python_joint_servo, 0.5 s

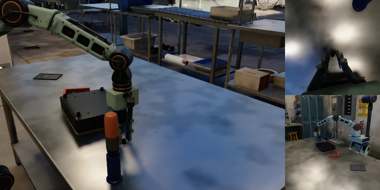R joints 36 60 -11 60 11 61 43, 520 -424 28, -1 0 -100, -100 -1 1, 28. Torso joints 281. Base. Camera 80 -1136 532, 55 74 -38, 80 -59 -1
arm.servo_j([0.621, 1.046, -0.190, 1.042, 0.189, 1.069, 0.754])
arm.gripper.move(0.028)
torso.move(0.281)
base.move(0.000, 0.000, 0.000)

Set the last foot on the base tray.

arm.servo_j([0.622, 1.049, -0.190, 1.045, 0.190, 1.063, 0.752])
arm.gripper.move(0.009)
